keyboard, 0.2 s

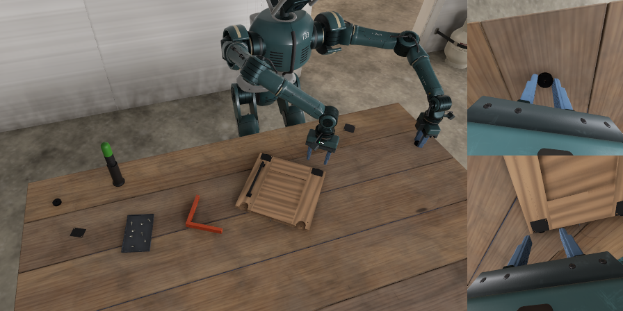R 329 997 912, -2 100 -2, -93 -1 37, 56. L 808 1059 1071, 0 100 0, -4 0 -100, 30. Base. Camera 1847, 0 73 68, 100 0 0

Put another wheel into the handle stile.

R> a25 r26 w2 L> d14 r19 w8 q2 x4
